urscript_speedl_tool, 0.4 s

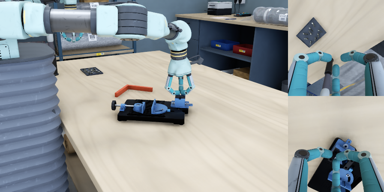R 141 373 1048, 10 99 12, -14 13 -98, 10, tips 0 -18 133, 6 5 131, -11 7 131. L -367 240 1493, 0 100 0, 30 0 -95, 24, tips 0 20 133, 17 -10 132, -17 -10 133. Base. Camera 438, 0 34 94, 100 1 0

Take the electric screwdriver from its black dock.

speedl(in_tool([0.000, 0.000, 0.000, 0.00, 0.00, 0.00]), a=5) # right
rq_move(211) # right
set_thumb([0.000, -0.001, 0.000]) # right
set_index([0.022, 0.011, 0.001]) # right
set_middle([-0.011, 0.004, 0.002]) # right
speedl(in_tool([0.000, 0.000, 0.000, 0.00, 0.00, 0.00]), a=5) # left
rq_move(213) # left
set_thumb([0.000, 0.000, 0.000]) # left
set_index([0.000, 0.000, 0.000]) # left
set_middle([0.000, 0.000, 0.000]) # left
set_base([0.000, 0.000, 0.000])
